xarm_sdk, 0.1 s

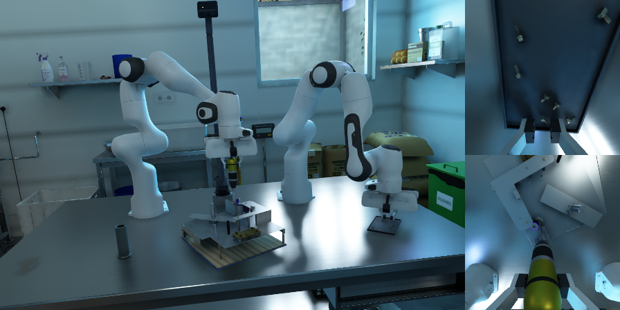R 328 29 266, 3 -1 -100, 0 -100 1, 34. L 406 635 19, 0 -1 -100, -57 -82 0, 18. Camera 1630 -83 572, -98 9 -20, 10 99 -6
right.set_servo_cartesian([328.4, 28.7, 265.6, 179.6, -2.0, -0.1])
right.set_gripper_position(366)
left.set_servo_cartesian([406.4, 635.0, 18.9, 179.9, -0.3, -34.6])
left.set_gripper_position(188)

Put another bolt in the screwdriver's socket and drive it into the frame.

right.set_servo_cartesian([328.5, 28.4, 264.6, 179.6, -1.9, 0.0])
right.set_gripper_position(260)
left.set_servo_cartesian([406.8, 634.3, 17.6, 180.3, -0.2, -34.7])
left.set_gripper_position(155)
